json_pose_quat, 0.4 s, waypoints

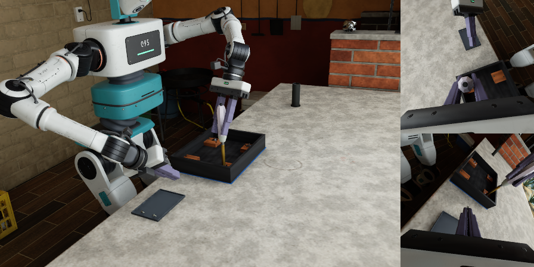R 419 -268 64, 15 76 -63, 86 22 47, 2. L 499 -107 166, -8 -42 -90, -98 21 -1, 28. Base. Camera 1050 -1151 637, -48 80 -38, 87 49 -5
{"right": {"position": [0.419, -0.268, 0.064], "rotation": [0.151, -0.480, -0.765, -0.401], "gripper": 0.002}, "left": {"position": [0.499, -0.107, 0.166], "rotation": [0.168, 0.613, -0.759, 0.141], "gripper": 0.028}, "base": [0.000, 0.000, 0.000]}

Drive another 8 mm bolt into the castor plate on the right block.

{"right": {"position": [0.424, -0.240, 0.074], "rotation": [0.260, -0.551, -0.639, -0.470], "gripper": 0.000}, "left": {"position": [0.498, -0.107, 0.208], "rotation": [0.171, 0.612, -0.759, 0.142], "gripper": 0.000}}
